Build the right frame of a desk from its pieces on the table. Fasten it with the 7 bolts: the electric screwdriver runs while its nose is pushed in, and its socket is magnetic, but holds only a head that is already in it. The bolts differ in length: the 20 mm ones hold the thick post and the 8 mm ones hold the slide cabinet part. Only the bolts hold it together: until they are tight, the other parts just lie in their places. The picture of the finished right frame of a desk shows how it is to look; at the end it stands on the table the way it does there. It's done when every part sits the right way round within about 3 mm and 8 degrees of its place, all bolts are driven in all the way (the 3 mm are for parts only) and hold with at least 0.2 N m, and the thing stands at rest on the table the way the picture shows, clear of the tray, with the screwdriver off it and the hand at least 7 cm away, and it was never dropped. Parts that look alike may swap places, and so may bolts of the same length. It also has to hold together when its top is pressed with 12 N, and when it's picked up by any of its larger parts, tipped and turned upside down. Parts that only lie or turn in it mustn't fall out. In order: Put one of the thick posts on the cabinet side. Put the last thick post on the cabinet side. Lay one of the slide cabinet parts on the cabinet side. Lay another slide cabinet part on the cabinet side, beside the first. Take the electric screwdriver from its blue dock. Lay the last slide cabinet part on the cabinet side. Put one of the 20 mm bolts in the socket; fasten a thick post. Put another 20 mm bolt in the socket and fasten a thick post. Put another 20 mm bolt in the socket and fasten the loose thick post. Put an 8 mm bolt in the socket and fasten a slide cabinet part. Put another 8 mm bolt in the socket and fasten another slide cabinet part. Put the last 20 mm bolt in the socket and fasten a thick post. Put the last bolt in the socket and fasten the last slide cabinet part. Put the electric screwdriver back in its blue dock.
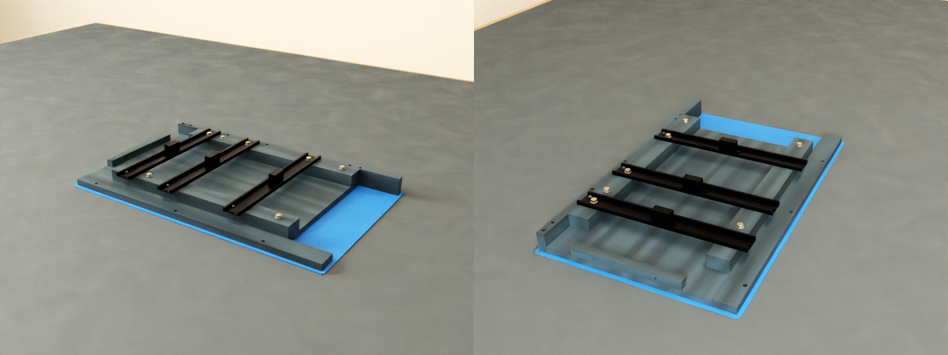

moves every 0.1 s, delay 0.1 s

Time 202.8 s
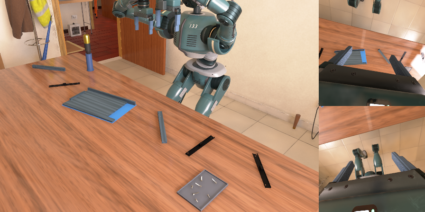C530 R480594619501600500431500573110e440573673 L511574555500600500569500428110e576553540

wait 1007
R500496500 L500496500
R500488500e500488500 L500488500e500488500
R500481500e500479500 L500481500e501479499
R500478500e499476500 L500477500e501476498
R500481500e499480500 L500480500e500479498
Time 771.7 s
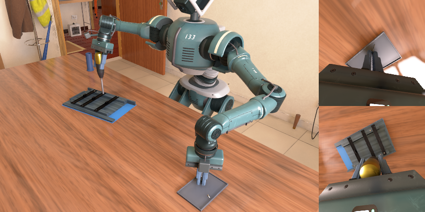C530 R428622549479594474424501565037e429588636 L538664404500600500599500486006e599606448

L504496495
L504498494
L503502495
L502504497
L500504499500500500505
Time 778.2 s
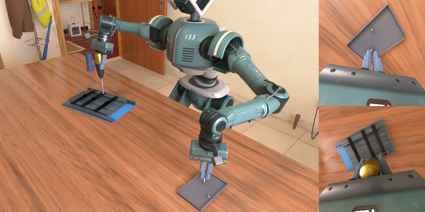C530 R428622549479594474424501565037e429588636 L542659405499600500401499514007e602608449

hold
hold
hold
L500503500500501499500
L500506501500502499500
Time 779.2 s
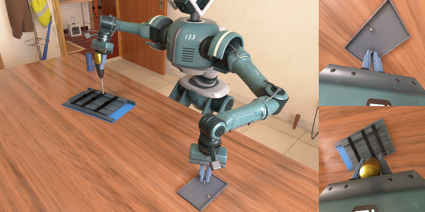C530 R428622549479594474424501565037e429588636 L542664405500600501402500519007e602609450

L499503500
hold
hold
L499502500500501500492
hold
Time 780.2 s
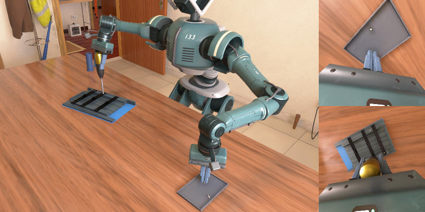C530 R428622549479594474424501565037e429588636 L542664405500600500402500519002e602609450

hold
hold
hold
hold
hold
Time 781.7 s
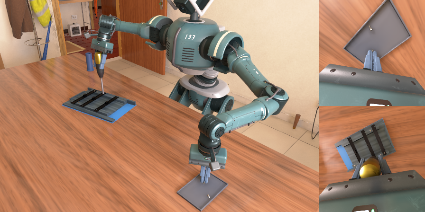C530 R428621549479594474424501565037e429588636 L542663405500600501402500519002e602609450

R499494500 L499475502
R500492500 L499476502
L499483501
hold
hold
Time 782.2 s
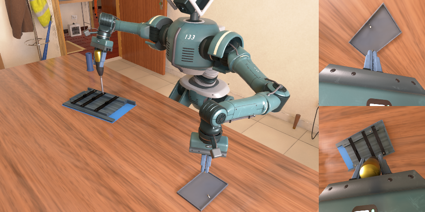C530 R428619549479594474424501565037e429587635 L541652406500600500402500519002e602606449

hold
hold
hold
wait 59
R501496500500501500500 L499498501500503500500
R501493499500502500500 L497495503501509501500
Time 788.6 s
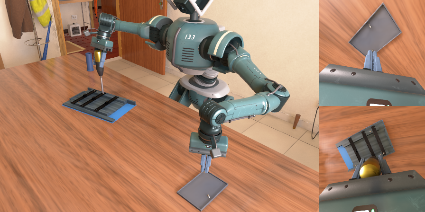C530 R428619549479594475425501566037e428587635 L541652406500600501402500521002e602606449

R501487497500503500500 L493491506502518502500
R502482496500505500500 L489486510503527504500
R503477495500507500500 L486481514503536506500
R504473493500509500500 L484479517503541507500
R506469491500510500500 L484479519503543508500
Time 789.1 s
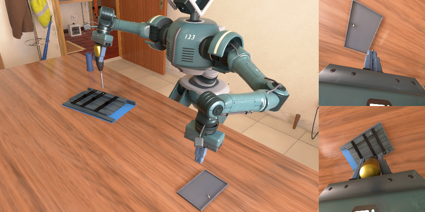C530 R429608547476594477433501574037e426583628 L534644412494600507429491569002e600604448

R506468489500511500500 L485479519503544509500
R507473487500512500500e498477475 L486479518502543510500
R508478483500513500500e501470476 L485479517500543511500
R512484479500514500500e504468474 L484479517499543512500
R514490475500514500500e507469471 L483479518499542513500
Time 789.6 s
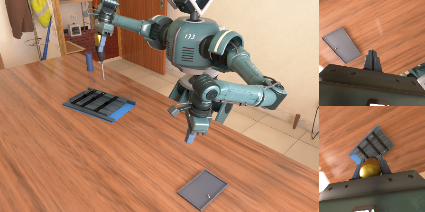C530 R433595538472595484452501588037e425570613 L525632423485597518506483598002e597603447

R516494471500515500500e510468468 L482478519499543514500e491497497
R517495470500516499500e512470465 L483478519498542515500e494491497
R517495469500516500500e514472464 L484478518496541516500
R516496469500515500500e516474464 L485478517496541517500
R515497470500515501500 L485478518495541518500
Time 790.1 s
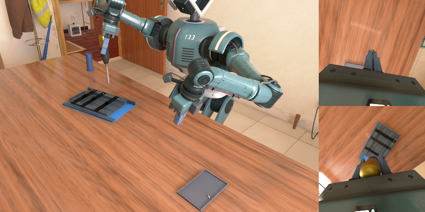C530 R442593521469595494481500598037e432554594 L516620434476592529578501562002e592600445

R514498471499514501500 L484478520495540519500e492494498
R513498475499512501500e517489470 L483477521494540520500
R511497481500510500500e518486479 L484477520493539520500e490495498
R508496487500507500500 L484478519492538521500
R506496491499505501500 L483478519491538523500
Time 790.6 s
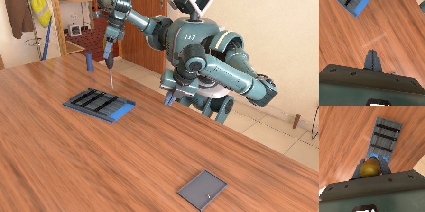C530 R448592508467594501502500600037e441547579 L507607445468586540592539491002e587598444

R503498495 L483479518491537523500
L482478517490537524500
L482478517489535525500
L483480519490532524500
L483487521495523520500
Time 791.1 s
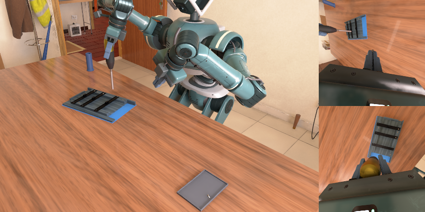C530 R449592507466594501504501600037e441547577 L498596455460577549540563433002e577599444

L480496524501513514500
L478508526509500505500
L476518527518488497500
L475526529524481491500
L475528530526479488500
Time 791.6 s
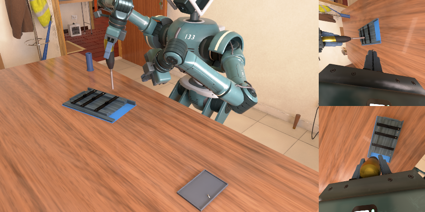C530 R449592507466594501504501600037e441547577 L486601470452562562540578452002e574609446

L474528530527480486500
L472529529529481485500e498522507
L471530528529482484500
L471530528529483484500
L472529529530485484500
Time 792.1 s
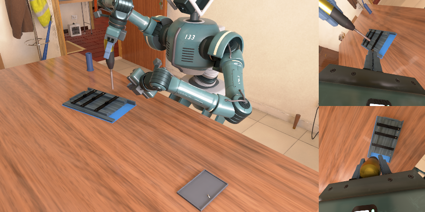C530 R449592507466594501504501600037e441547577 L470617486444542572570571513002e571622450

L473530529530487483500
L475530528530488482500
L476529528531490482500
L478526527529492483500
L479523523525494485500
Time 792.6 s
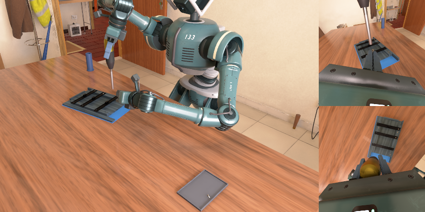C530 R449592507466594501504501600037e441547577 L456632502439519577579523557002e564636460

L483518517519496488500
L489511511512498492500
L495505506506499496500
L498501502
hold
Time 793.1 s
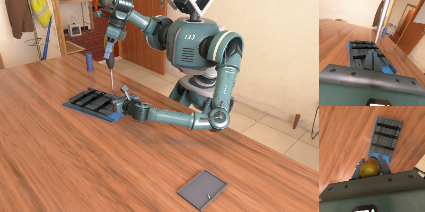C530 R449592507466594501504501600037e441547577 L451638507438510578578499562002e560641465

hold
hold
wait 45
R500501500
R500507499
R499511498
